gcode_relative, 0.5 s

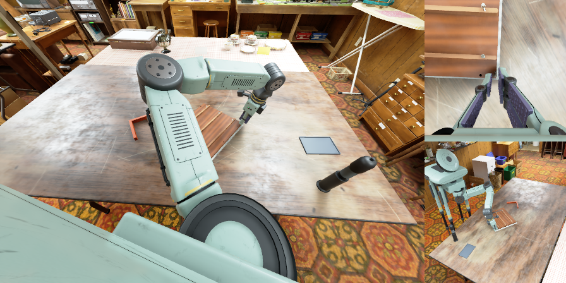R 743 39 799, 7 24 -97, 96 -29 0, 12. Base. Head 19 53. Camera 226 24 1293, 57 19 -80, 32 -95 0

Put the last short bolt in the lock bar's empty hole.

G91 G1 X-0.3 Y-1.7 Z0.9 A17.9 B-5.2 C-1.8 S12.5
